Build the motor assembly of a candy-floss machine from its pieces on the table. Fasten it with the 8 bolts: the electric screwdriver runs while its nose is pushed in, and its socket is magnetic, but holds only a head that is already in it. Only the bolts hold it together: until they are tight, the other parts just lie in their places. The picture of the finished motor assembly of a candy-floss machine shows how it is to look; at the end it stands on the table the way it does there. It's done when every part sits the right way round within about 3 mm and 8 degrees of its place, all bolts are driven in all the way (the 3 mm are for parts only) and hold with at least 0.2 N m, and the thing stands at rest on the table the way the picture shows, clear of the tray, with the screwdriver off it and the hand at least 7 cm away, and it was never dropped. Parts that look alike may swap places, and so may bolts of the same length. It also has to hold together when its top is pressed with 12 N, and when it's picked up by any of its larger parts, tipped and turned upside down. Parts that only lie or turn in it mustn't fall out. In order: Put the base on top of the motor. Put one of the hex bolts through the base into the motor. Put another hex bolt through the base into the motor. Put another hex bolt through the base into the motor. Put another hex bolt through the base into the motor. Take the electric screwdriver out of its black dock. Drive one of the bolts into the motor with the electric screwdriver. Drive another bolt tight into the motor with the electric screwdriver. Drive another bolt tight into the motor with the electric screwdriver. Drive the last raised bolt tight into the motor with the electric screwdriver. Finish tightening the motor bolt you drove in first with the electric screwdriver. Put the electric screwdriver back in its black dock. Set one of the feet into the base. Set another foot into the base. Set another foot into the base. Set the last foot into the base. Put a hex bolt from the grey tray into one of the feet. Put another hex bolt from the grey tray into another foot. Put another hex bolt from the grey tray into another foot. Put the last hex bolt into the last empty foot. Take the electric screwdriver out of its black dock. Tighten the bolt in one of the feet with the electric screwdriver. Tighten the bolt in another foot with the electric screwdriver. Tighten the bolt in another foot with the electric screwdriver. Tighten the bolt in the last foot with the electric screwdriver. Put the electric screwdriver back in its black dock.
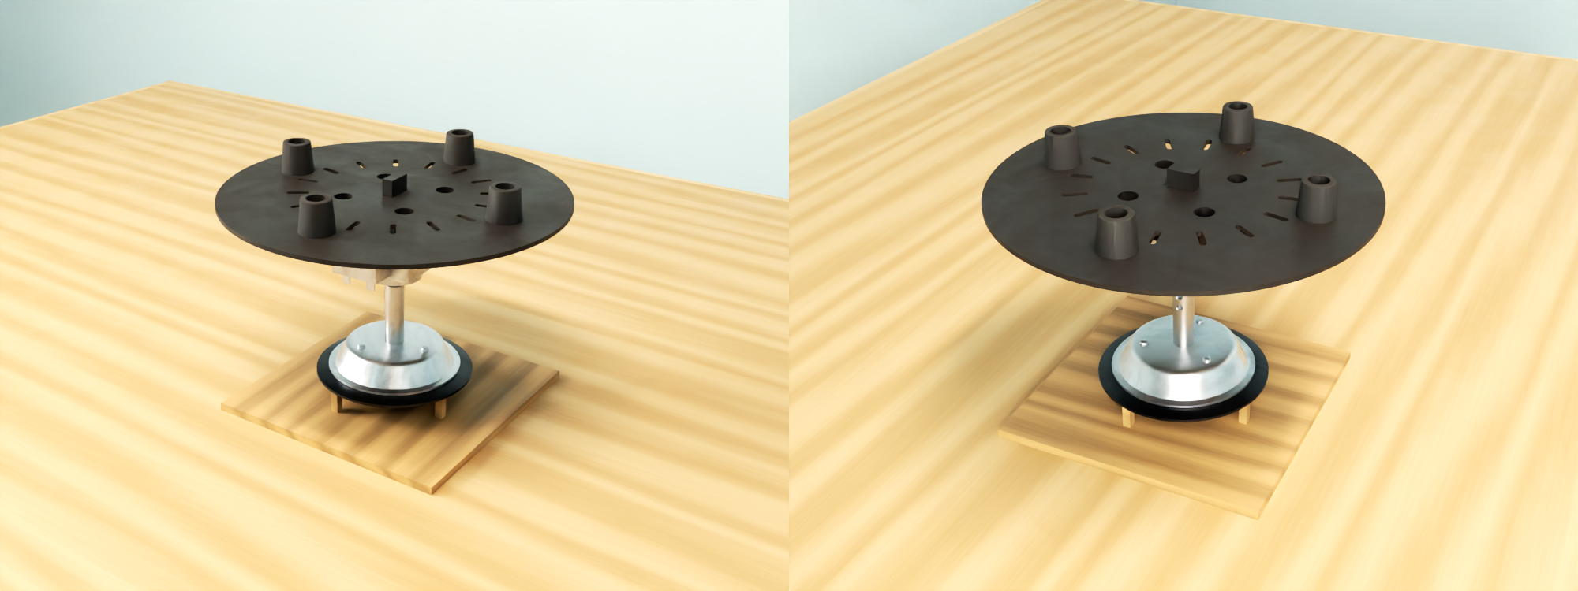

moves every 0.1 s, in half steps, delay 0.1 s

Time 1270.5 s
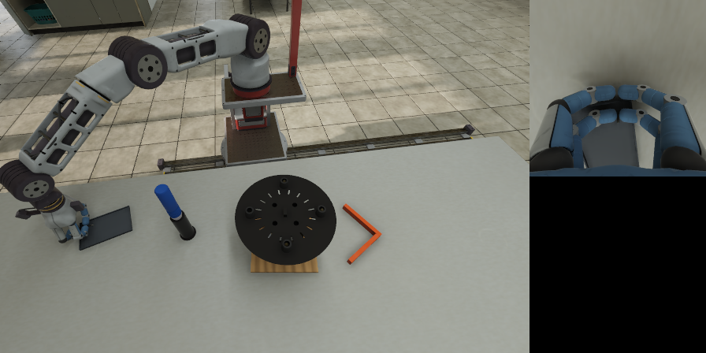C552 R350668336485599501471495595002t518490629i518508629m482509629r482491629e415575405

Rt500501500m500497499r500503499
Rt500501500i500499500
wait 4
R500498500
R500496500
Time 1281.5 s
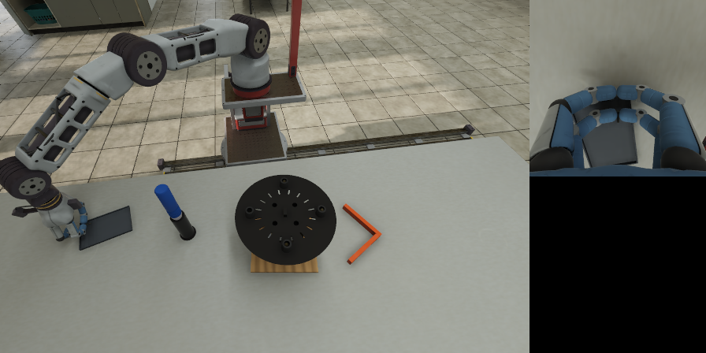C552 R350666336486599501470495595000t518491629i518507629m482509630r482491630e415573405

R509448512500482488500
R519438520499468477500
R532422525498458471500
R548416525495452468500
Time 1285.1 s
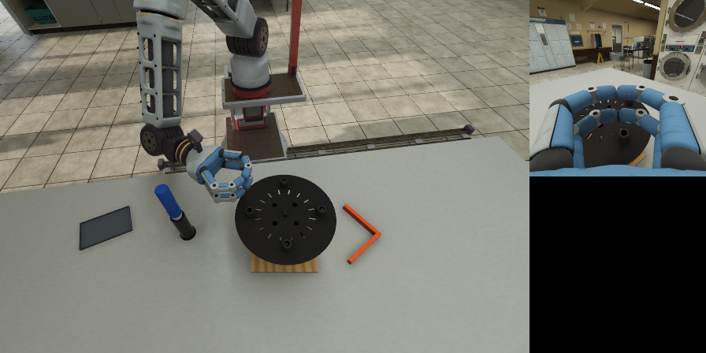C552 R485604326583506445445500416000t518491629i518507629m482509630r482491630e452523412

hold
hold
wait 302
R499506497
R502520492
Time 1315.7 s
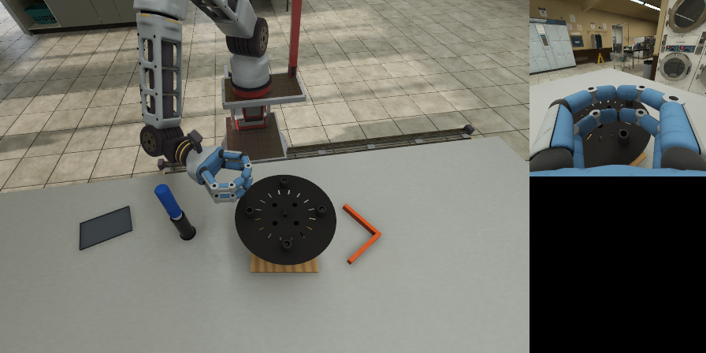C552 R485604326584505445445500416000t518491629i518507629m482509630r482491630e452524411

R504532484
R505538482
R505536487
R503532495
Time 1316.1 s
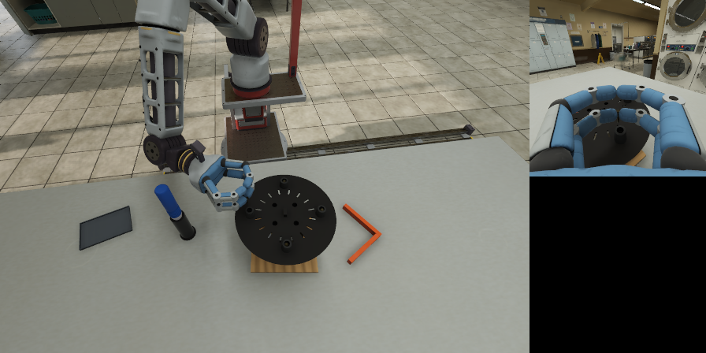C552 R486610323584505446445500416000t518491629i518507629m482509630r482491630e452530406

R501526498
R500522500
R500516500
hold
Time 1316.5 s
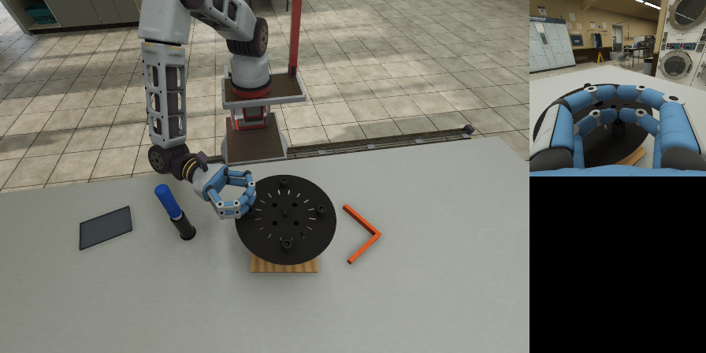C552 R487616322584505446445500416000t518491629i518507629m482509630r482491630e451533404

hold
hold
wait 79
R500502500
R500504500498500499500
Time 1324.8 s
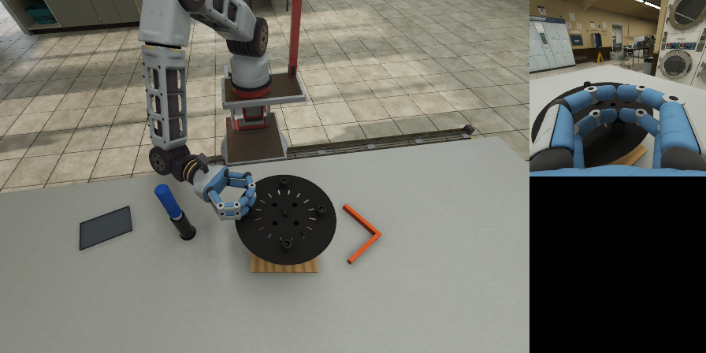C552 R487616322584505445445500416000t518491629i518507629m482509630r482491630e451533404

R500504500
hold
hold
hold
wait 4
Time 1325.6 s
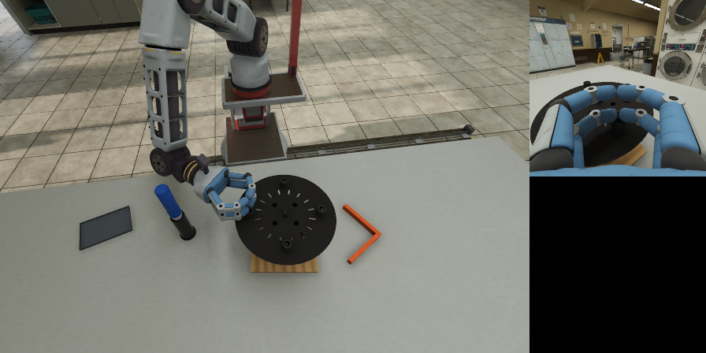C552 R487617322584505445445500416000t518491629i518507629m482509630r482491630e451534404

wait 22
Rm500498499r500502499
Rt500498501i500502501m500500499r500499500
Rt500496502i500505502m500503501r500497501
Rt500496501i500506502m500504501r500496501
hold
hold
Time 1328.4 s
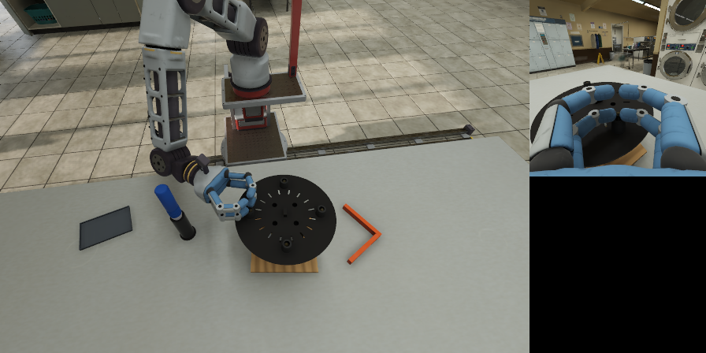C552 R487617322584505445445500416008t518488631i518511630m482512630r482488630e451534404

Ri500501500
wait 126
R500498500
R499488502
R499478502
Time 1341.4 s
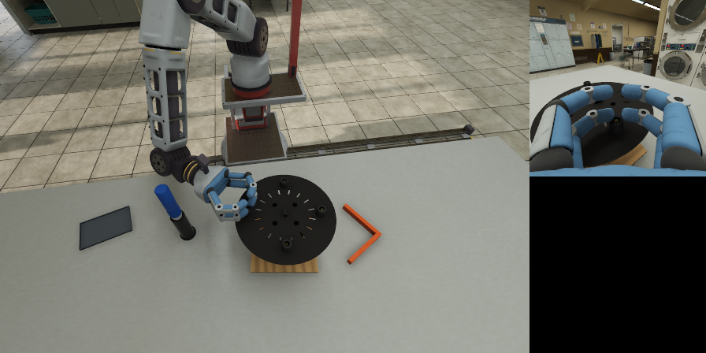C552 R487617322584505445445500416010t518487630i518513631m482513630r482487631e451533404

R500476500
R500482500
R500488500
R500496500
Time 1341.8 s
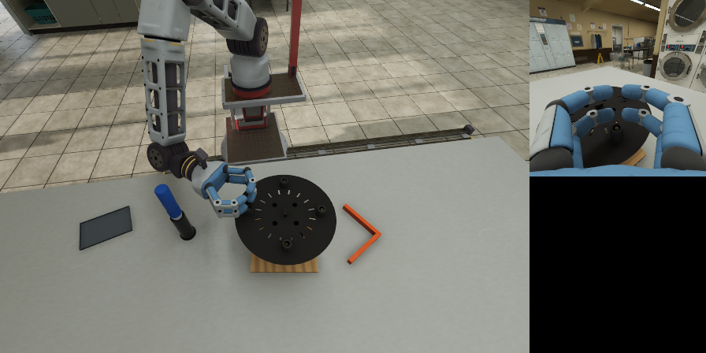C552 R486612322584505445445500416010t518487630i518513631m482513630r482487631e452530406

hold
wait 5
Rt500496504i500504504m500504504r500496504
Rt500481514i500519514m500519514r500481514
Rt500460518i500541518m500541518r500459518
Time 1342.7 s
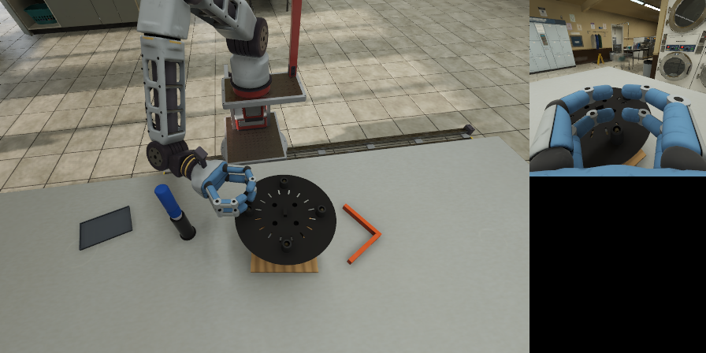C552 R486612322584505445445500416015t518484633i518515633m482515633r482485633e452530406

Rt500452512i500548512m500548512r500452512
Rt500463503i500541502m500541502r500459502
Rt500477497i500524497m500524497r500476497
hold
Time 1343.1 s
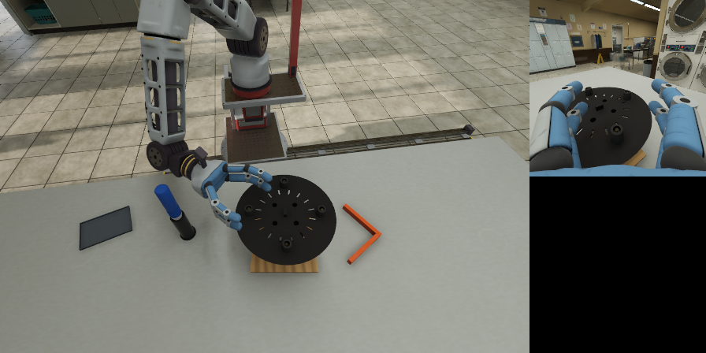C552 R486612322584505445445500416118t518433649i518567649m482567648r482433648e452530406

hold
hold
Rr500499500
hold
